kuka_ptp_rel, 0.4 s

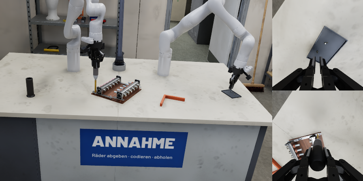R joints 33 23 11 97 -5 60 -65, 455 -142 966, -1 0 -100, -71 -71 0, 31. L joints -49 48 14 85 -11 56 16, 334 752 812, -9 -11 -99, 76 -64 0, 11. Camera 2093 -18 1566, -90 7 -42, 4 100 7

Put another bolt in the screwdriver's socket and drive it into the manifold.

R: PTP_REL {A1 0.00, A2 -0.29, A3 0.03, A4 -0.18, A5 0.07, A6 0.45, A7 -0.02}
R: GRIP(0.6)
